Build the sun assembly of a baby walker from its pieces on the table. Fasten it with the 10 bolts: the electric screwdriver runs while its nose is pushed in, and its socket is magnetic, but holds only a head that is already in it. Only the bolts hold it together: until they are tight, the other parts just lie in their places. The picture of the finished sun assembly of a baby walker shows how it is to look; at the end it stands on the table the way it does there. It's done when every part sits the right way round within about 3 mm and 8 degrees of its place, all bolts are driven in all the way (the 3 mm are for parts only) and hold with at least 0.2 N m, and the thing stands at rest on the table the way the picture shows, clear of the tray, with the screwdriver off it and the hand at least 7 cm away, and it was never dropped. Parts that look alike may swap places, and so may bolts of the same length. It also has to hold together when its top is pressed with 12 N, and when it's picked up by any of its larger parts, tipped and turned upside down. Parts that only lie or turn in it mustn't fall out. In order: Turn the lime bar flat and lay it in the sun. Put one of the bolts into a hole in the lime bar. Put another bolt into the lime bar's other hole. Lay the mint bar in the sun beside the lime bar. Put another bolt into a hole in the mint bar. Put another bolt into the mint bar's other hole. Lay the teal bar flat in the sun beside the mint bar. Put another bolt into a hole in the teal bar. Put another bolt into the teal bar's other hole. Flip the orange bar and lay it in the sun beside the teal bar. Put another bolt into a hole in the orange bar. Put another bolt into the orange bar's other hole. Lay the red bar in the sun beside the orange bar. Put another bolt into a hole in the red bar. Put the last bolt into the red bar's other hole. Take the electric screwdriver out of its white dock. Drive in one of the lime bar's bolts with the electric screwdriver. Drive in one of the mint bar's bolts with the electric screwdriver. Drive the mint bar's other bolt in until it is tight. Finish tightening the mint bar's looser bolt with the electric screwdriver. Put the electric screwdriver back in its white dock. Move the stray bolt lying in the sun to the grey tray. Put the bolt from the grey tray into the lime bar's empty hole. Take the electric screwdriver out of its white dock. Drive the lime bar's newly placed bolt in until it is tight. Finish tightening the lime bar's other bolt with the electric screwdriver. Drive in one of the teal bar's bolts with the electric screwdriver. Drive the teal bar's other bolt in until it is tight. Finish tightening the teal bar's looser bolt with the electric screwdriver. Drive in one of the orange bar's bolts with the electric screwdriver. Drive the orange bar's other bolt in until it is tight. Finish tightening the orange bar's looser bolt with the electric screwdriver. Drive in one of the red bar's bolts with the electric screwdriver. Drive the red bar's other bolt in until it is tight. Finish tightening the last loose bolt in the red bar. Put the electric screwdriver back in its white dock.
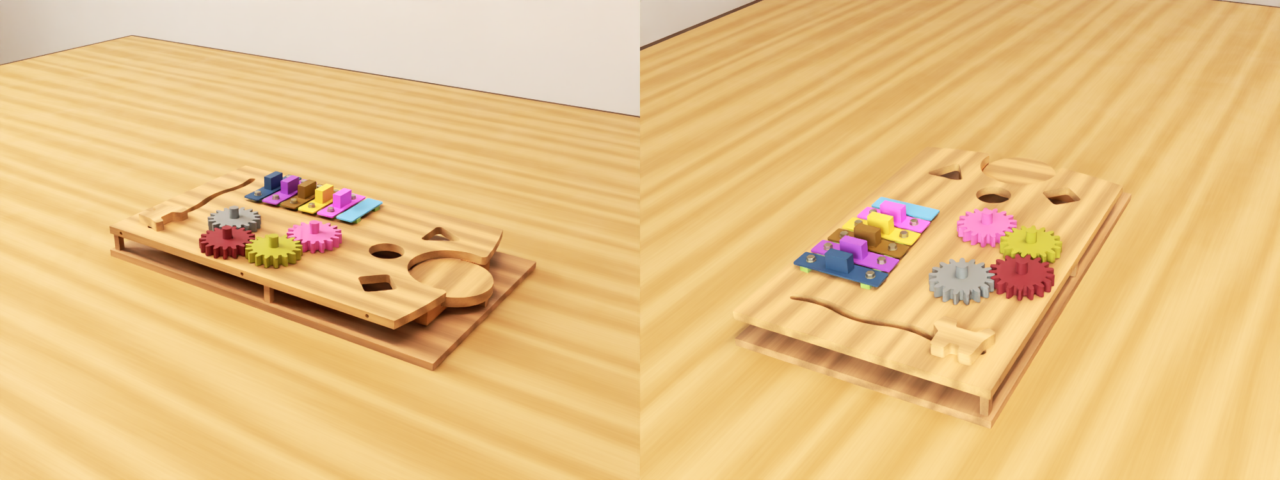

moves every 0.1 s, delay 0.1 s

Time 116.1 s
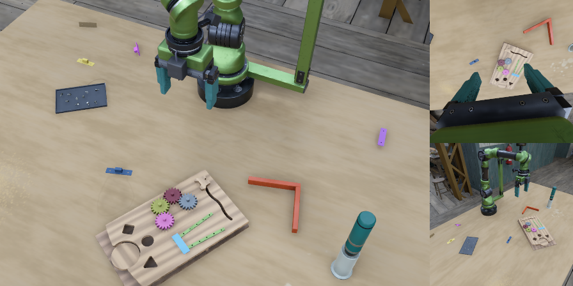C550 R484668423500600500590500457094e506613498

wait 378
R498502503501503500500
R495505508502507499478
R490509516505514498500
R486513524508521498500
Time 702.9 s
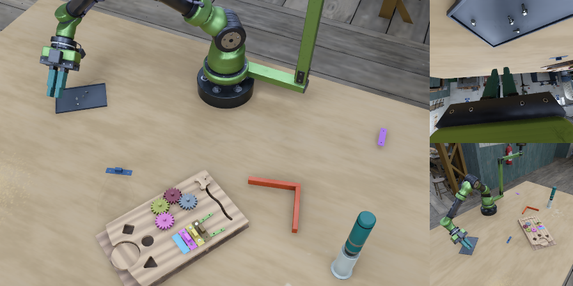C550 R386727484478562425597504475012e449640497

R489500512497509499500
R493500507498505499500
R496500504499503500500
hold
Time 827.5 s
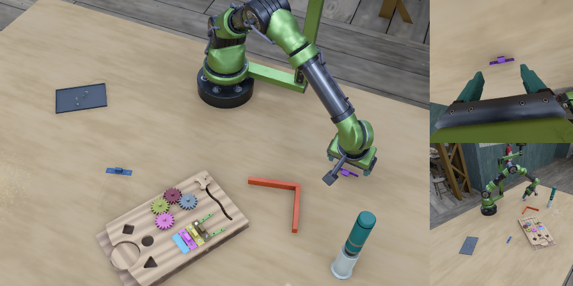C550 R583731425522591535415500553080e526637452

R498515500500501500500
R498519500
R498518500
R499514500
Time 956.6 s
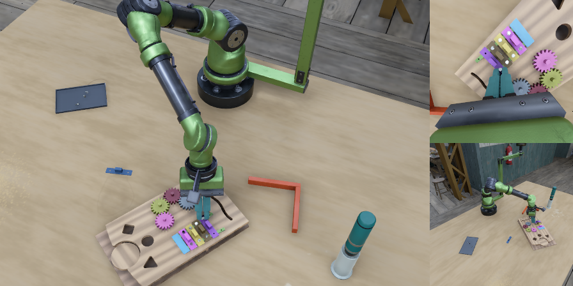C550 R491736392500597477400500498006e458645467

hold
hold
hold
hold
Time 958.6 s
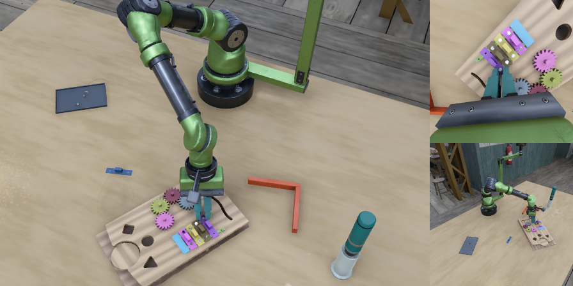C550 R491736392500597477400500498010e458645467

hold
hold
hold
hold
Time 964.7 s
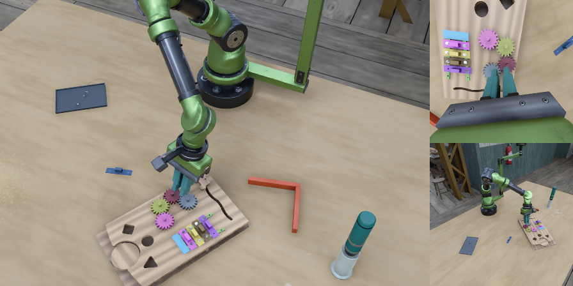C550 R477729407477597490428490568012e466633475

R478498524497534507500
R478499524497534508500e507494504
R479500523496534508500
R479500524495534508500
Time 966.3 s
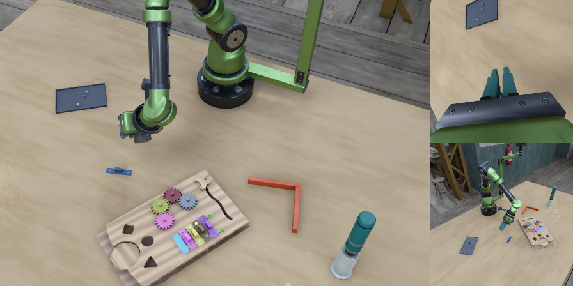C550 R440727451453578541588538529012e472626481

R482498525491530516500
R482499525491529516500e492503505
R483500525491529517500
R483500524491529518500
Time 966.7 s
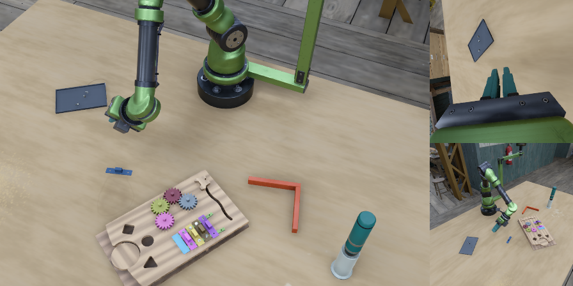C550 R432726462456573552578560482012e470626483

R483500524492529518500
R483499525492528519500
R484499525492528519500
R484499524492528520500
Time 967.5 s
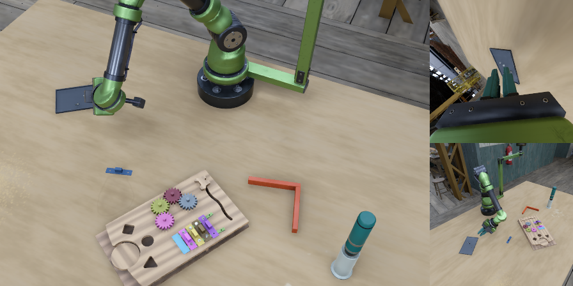C550 R418726485468565569492570429012e464629487

R483501522493526522500
R484502524493526523500
R484501524493525524500
R484500524494524524500e491505509
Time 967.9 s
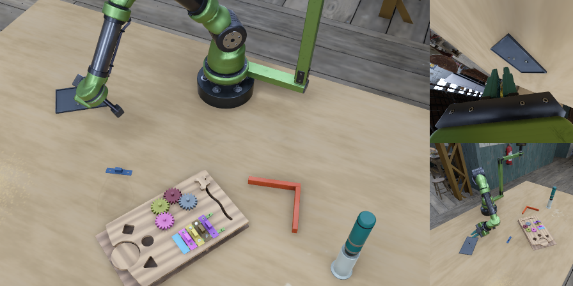C550 R410727495475563574442551437012e460631488

R484500524495524524500
R486500522495522523500
R488500519496519520500
R491501515497514515500
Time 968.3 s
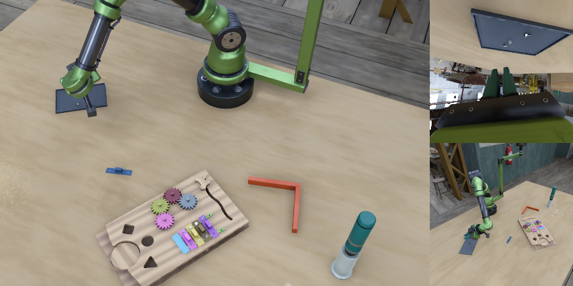C550 R404727506480560577410519461012e456634492

R494501510498509511500
R496500507499506507500
R497500504499504504500
hold
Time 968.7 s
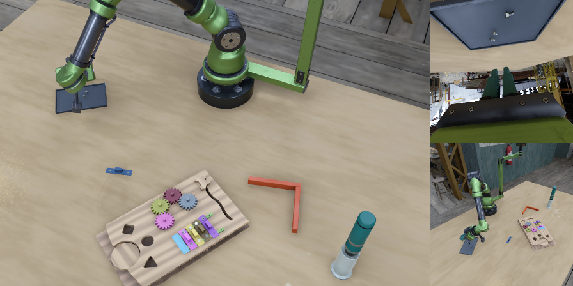C550 R401727511482559579403501477012e455635493

hold
hold
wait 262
R501499501502500498500
R502497502504500494500
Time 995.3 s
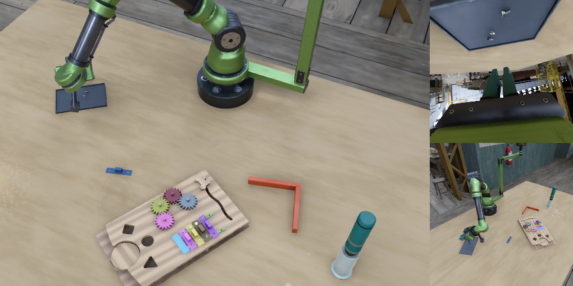C550 R401727511483559579402500478012e455635493

R505495502507501487500
R508492503510502479500
R512489503511502472500e490515488
R515488503511504468500
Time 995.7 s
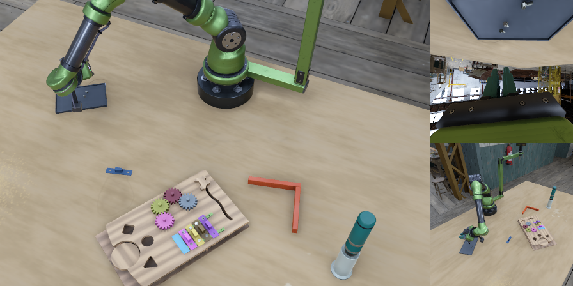C550 R403724512498552585406527482012e453638490

R516487502509506466500
R517487500505508466500
R518488499500512467500
R518491499496516469500
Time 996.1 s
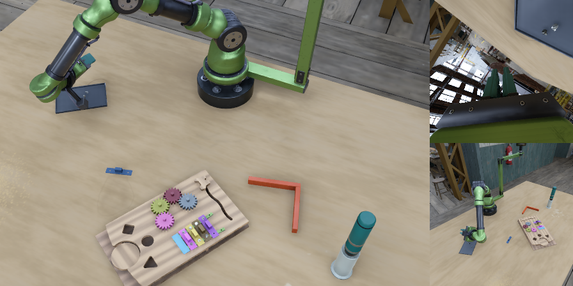C550 R410719513526538589426567493012e449645483

R519496498491521475500
R519501496486526484500e488513511
R517504494484529493500
R514505492484531500500
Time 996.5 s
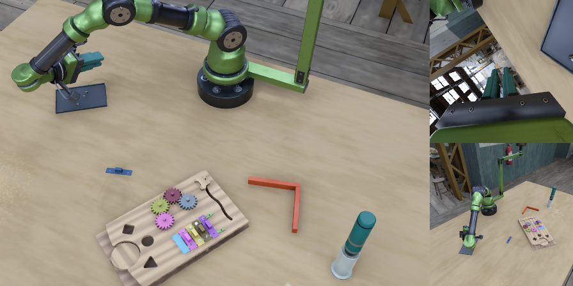C550 R419717511568535564455589499012e444653483

R511505491486532504500
R507503490488533506500e497495524
R503501489490533507500
R499500490491534508500e502492514
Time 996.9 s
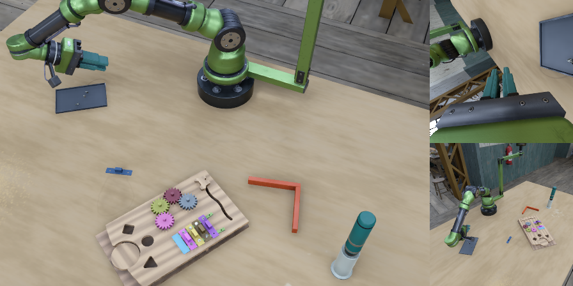C550 R423719507585548522451587503012e441652494

R496500492492534509500
R492501493493533511500
R488503495493531515500
R483506497494527520500
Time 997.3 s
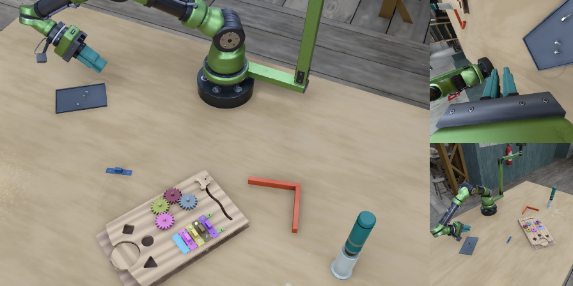C550 R421719504576559473444581520012e443648499

R479510501496519526500
R477514505498509532500
R478517507502499534500
R481519507505490533500
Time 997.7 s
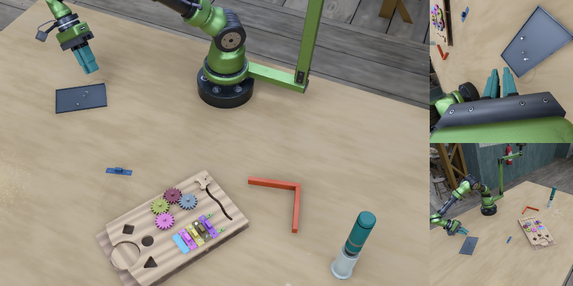C550 R411724505533581452421552534012e449641497

R485518507508486529500
R489515507510485524500
R492512506509486518500
R494509506507490513500
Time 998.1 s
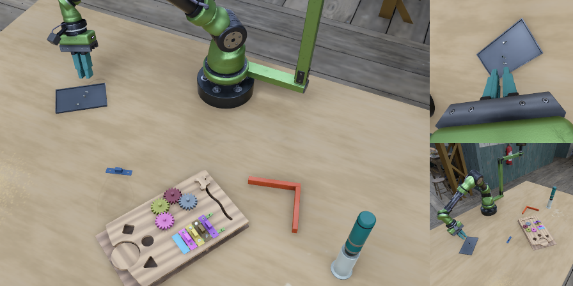C550 R405732508505594466403512519012e456634492

R496506504505493508500
R498503502504496505500
R499501501502498502500
hold
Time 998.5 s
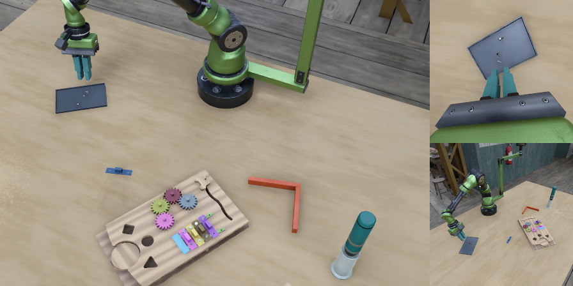C550 R404734509497596473401500511012e458633490

hold
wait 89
R500496500
R500490500
R500486500504498500500
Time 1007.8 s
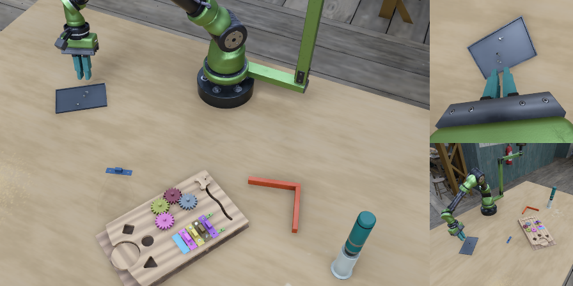C550 R404733510497596474401500510012e458632490

R501485500511496498500
R501489501519494497500
R501496502526491497500
R499500502529489498500
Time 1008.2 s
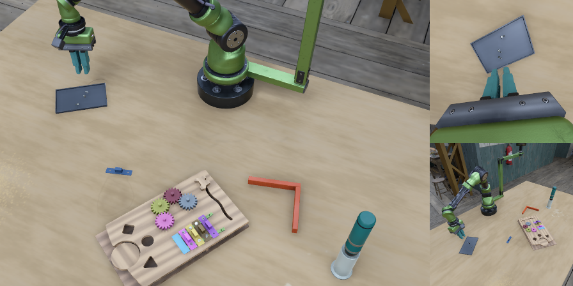C550 R404728510501599489400501505012e463631484

R497501502530488500500
R496501502530487503500
R495500501529485505500
R494500501527484507500
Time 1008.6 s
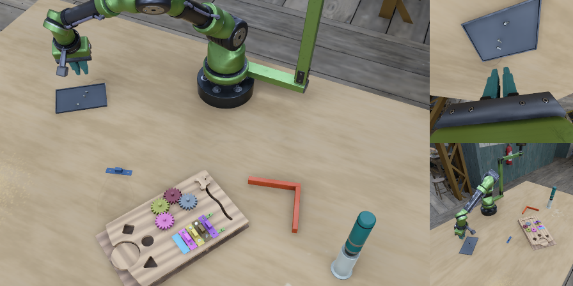C550 R403728511499594535401503487012e468637466

R493499500525484509500
R492499499522484510500
R493499498517485509500
R495499498512488506500
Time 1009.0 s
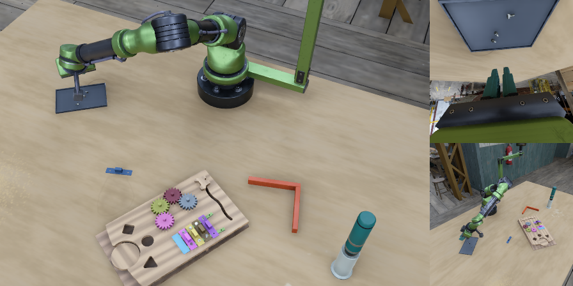C550 R400727511476573564407501464012e478649447

R496500498509491504500
R497500499506494503500
R499500499503496502500
R499500499501498501500
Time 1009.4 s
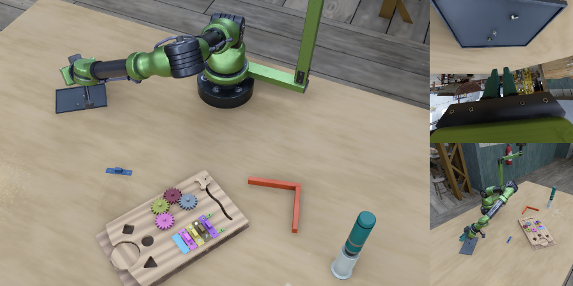C550 R398727510461560570413500451012e483657440

hold
hold
R501500500500500500500
hold
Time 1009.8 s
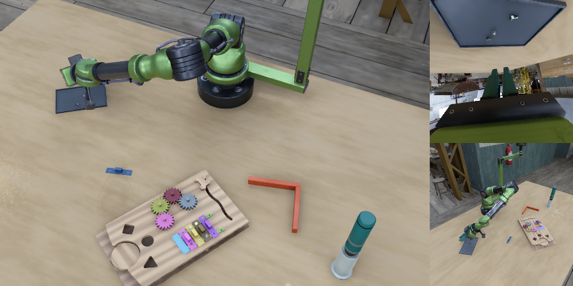C550 R398727510459559569414500449012e484658440

R500500500
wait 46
R501501499
R502505496
R504511491500499500500
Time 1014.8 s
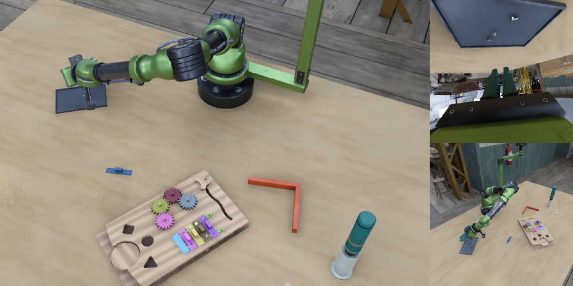C550 R398727510459559569414500449012e484658440

R507517485500498500500
R508520483500498500500
R507519485
R505515489500499500500
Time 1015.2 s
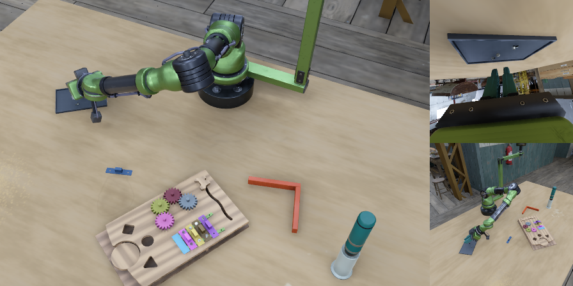C550 R401735503458559568415500447012e488663437

R503511495
R501509499
R500506500
R500504500
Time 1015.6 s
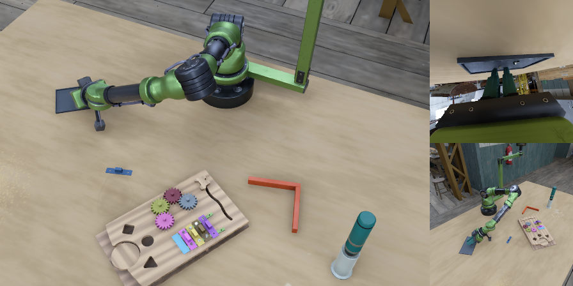C550 R402740501457559568415500447012e489667435

hold
hold
hold
hold
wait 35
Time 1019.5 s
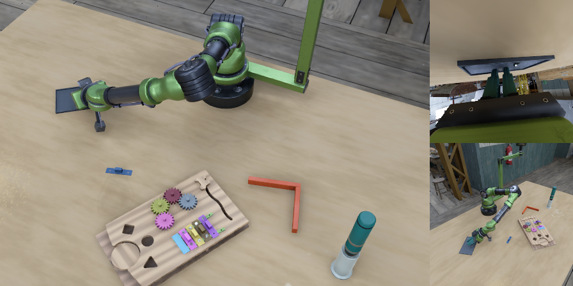C550 R402740501457559568415500447012e489667435

hold
hold
R501501500
R501501499
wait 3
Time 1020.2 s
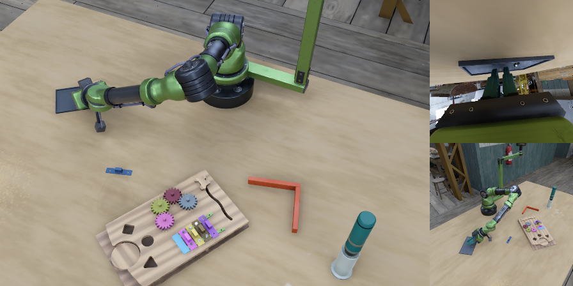C550 R402740501457559568415500447012e489667435

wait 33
R500501500500500500488
hold
hold
hold
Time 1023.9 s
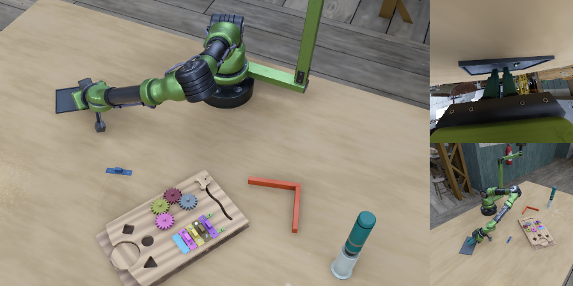C550 R402740501457559569415500447007e489668435

hold
hold
hold
hold
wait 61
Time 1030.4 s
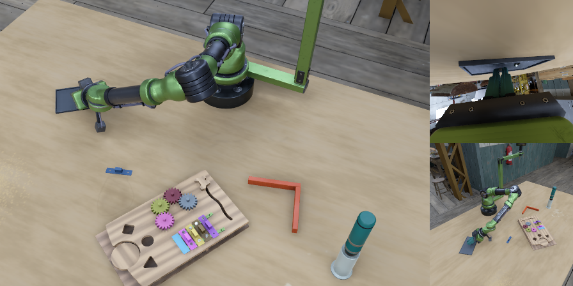C550 R402740501457559569415500447006e489668435

hold
hold
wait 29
R499495499
R500488498
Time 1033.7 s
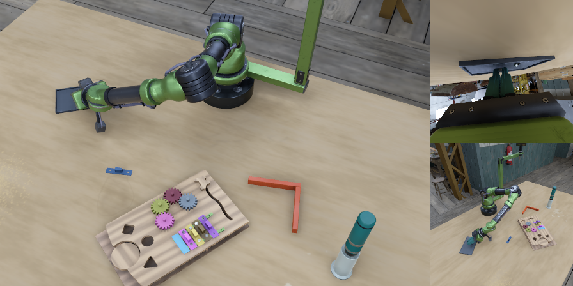C550 R402740501457559569415500447006e489668435

R505480492501496496500
R511475483504491491500
R518477472507486485500
R524482463510482480500
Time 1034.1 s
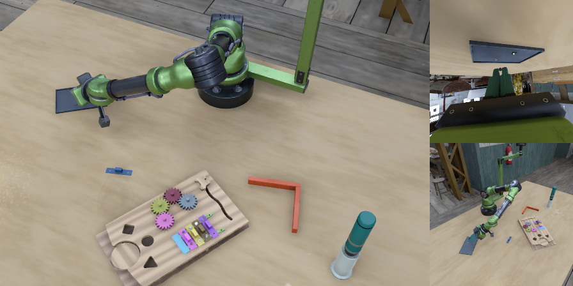C550 R406731495456561566421510439006e494660436

R528486461512479477500
R530489462512478476500
R530495463512478476500
R529501462512477476500
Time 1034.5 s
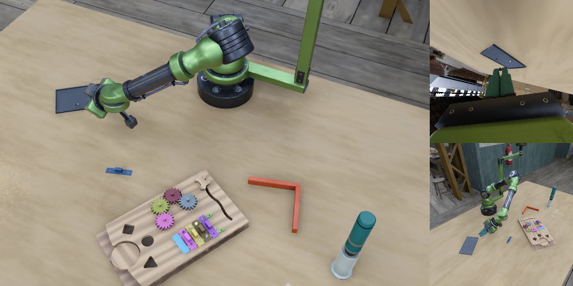C550 R418725478457565563454544423006e507647441

R529504462511477476500
R530505461510477476500
R531505461510476477500
R532503462509476478500
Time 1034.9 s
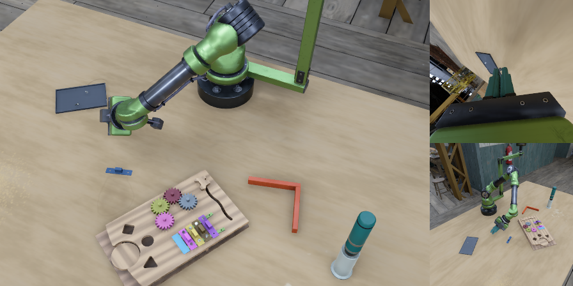C550 R431727461460571559503565424006e512640447

R532502463509475478500
R531502463509474479500
R531501462509473481500
R531501463508472482500
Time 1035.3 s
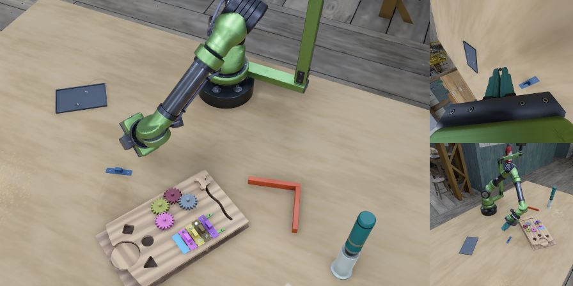C550 R445728444462576553552565445006e514636451

R531500463507471482500
R531500464507471482500
R532500464507471483500
R532499464506470484500
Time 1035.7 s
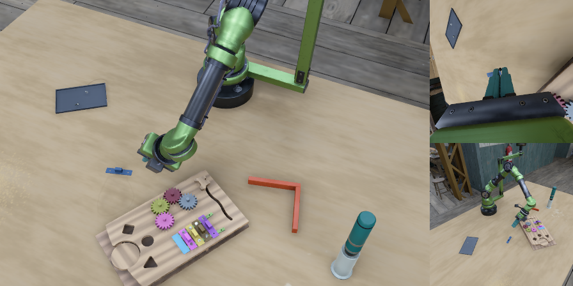C550 R459728427461581544585550483006e515634453

R531500464506470484500
R531502463505470484500
R531502463504469484500
R532500463503469485500
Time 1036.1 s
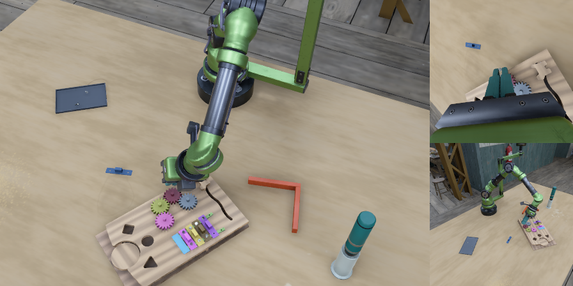C550 R473728410463587533592528529006e515634453

R532500463503469486500
R532500463502468487500
R532500464501468487500
R532499465500468488500
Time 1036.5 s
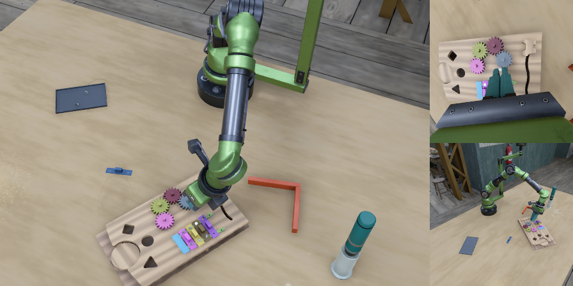C550 R487728393469593520570508571006e513637450

R529499469500471490500
R524499474499475492500
R516503483499483494500
R509507491499491497500
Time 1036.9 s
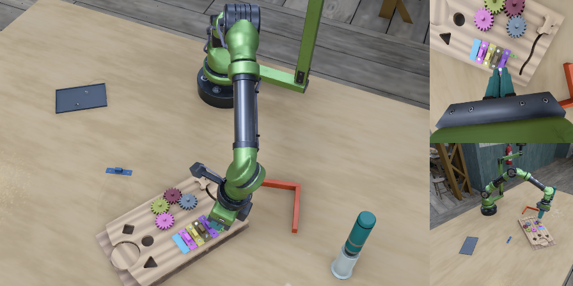C550 R499727380477597508537501593006e512640447

R504507496500496499500
R501506499500498499500
R500504500
hold
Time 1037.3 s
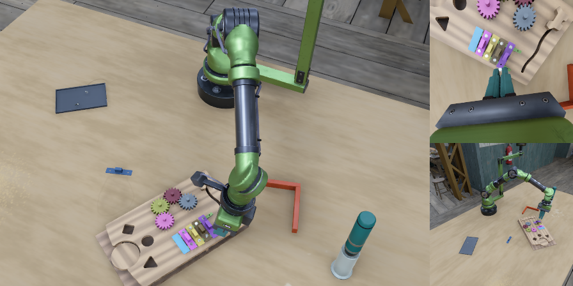C550 R501730379479597507531500595006e512642446

hold
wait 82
R499501500
R498505501
R497508502
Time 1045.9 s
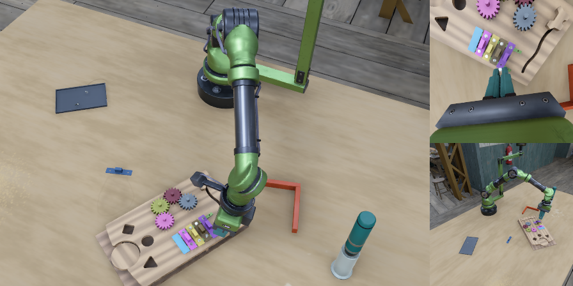C550 R500731379479598507531500595006e512642446

R497509502
R497507501e503502498
R499505500
R500504500
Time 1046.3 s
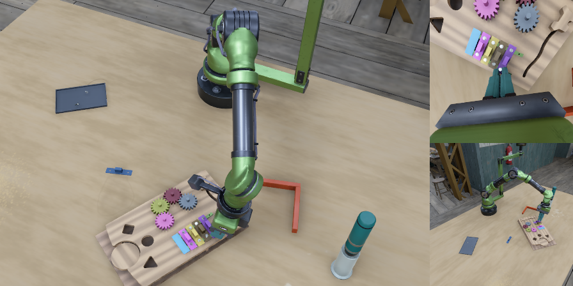C550 R499734379479598507531500595006e512642445

R500504500
R500503500
hold
hold
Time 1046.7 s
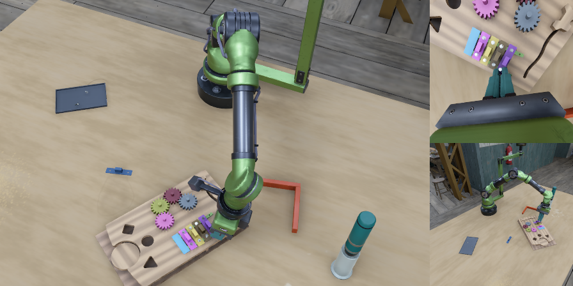C550 R499735379479597507531500595006e512643445

hold
hold
hold
hold
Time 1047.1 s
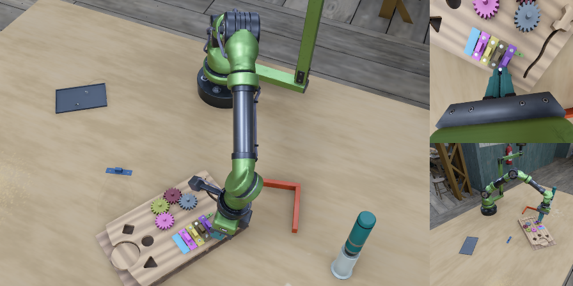C550 R499735379479597507531500595006e512643445

hold
hold
hold
hold
